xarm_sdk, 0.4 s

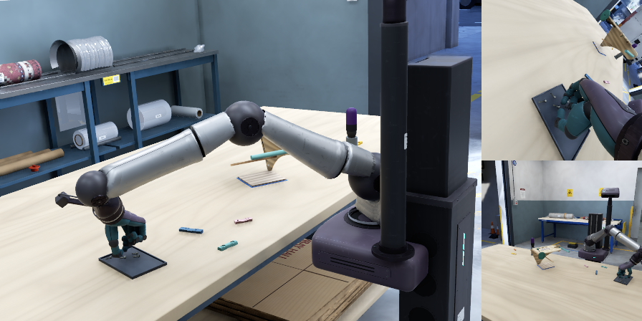R 499 420 15, 0 0 -100, 36 -93 0, 2, tips 18 34 106, 18 60 108, 6 43 74, -10 40 66, -21 39 59. Base. Camera -560 1277 622, 60 -75 -28, -79 -61 -6
arm.set_servo_cartesian([498.9, 420.0, 15.4, 180.0, 0.3, 21.3])
arm.set_gripper_position(19)
arm.move_thumb(17.6, 34.2, 106.0)
arm.move_index(18.3, 59.6, 107.8)
arm.move_middle(6.1, 43.0, 73.6)
arm.move_ring(-9.7, 40.4, 66.2)
arm.move_little(-21.2, 39.2, 59.3)
base.move(0.0, 0.0, 0.0)

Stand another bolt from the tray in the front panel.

arm.set_servo_cartesian([504.8, 420.2, 4.5, 180.2, 0.1, 21.2])
arm.set_gripper_position(20)
arm.move_thumb(17.7, 34.0, 105.8)
arm.move_index(18.3, 59.5, 107.7)
arm.move_middle(6.1, 43.2, 73.4)
arm.move_ring(-9.8, 40.6, 65.7)
arm.move_little(-21.0, 39.1, 59.3)
base.move(-0.1, -0.2, 0.0)
